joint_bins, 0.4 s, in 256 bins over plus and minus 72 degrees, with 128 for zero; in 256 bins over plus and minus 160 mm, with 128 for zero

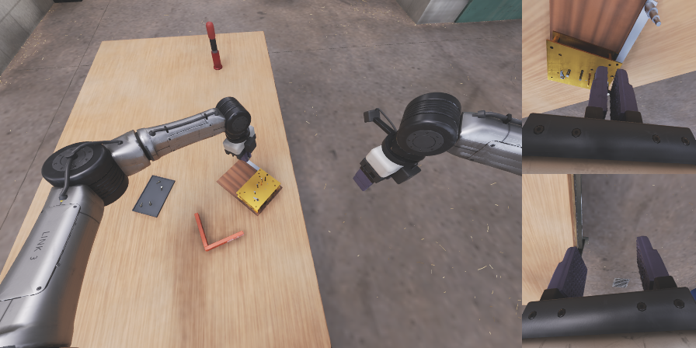R joints 104 55 -103 119 96 -85 -145, 450 -250 287, 0 0 -100, 46 -89 0, 60. L joints 78 21 -91 75 86 -79 -64, 594 71 139, -4 -10 -99, 88 -47 1, 8. Torso joints 336. Base. Head 2 62. Camera 224 2 706, 47 2 -88, 3 -100 0

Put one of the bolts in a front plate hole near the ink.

128 128 128 128 128 128 128 162 121 123 129 120 128 133 126 1 128 128 128 128 128 128
